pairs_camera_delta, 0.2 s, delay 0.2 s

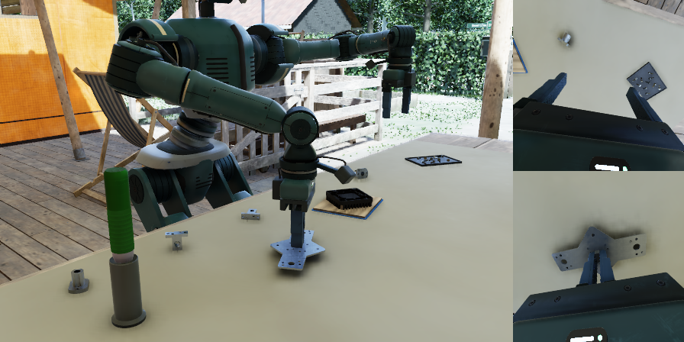R 75 124 853, 1 96 27, -24 26 -94, 7. L 406 -172 1357, 1 96 27, 67 -20 71, 110. Base. Camera 379, -1 -96 -26

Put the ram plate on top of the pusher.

R: position x=+12 y=-55 z=+2 rotation rx=+0.0 ry=+1.0 rz=+0.2 grip=-7 | L: position x=+0 y=+0 z=+0 rotation rx=+0.0 ry=+0.0 rz=-0.1 | base forward=+0 left=+0 turn_left=+0.0
